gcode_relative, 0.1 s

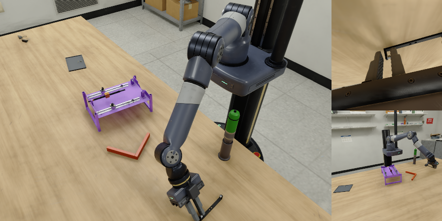R 590 399 22, -8 62 -78, -99 -12 0, 17. Base. Camera 929 663 842, -45 -59 -67, -80 60 1

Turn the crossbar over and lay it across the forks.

G91 G1 X-0.1 Y0.7 Z-0.7 A-0.1 B0.1 C0.0 S16.7
